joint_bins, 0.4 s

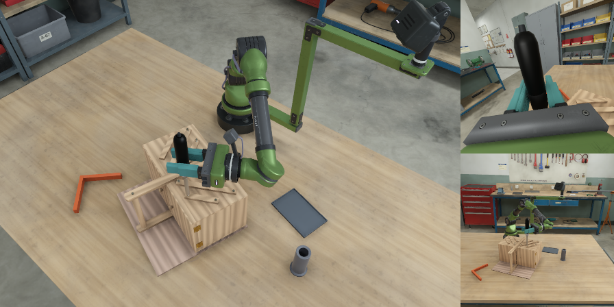R joints -44 39 2 79 -131 130 -107, 465 168 1075, 51 -86 0, -86 -51 0, 34. Camera 813 622 1745, -50 -41 -76, -63 77 0

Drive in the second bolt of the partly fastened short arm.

128 129 128 128 128 128 130 1
